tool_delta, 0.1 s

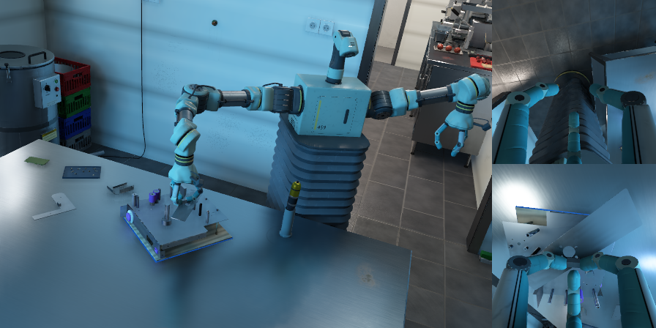R -117 862 1361, 1 100 0, -98 1 -19, 14, tips 0 -19 133, 15 8 132, -8 4 127. L 836 664 1590, 0 100 1, -1 1 -100, 55, tips 0 36 146, 31 -18 147, -31 -18 147. Base. Camera 1025, 5 46 89, 99 -11 0

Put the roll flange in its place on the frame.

R473549500499499498486t500507496i494490494m500500500 L500500500500500500501t500500500i500499499m500500500 B500500500
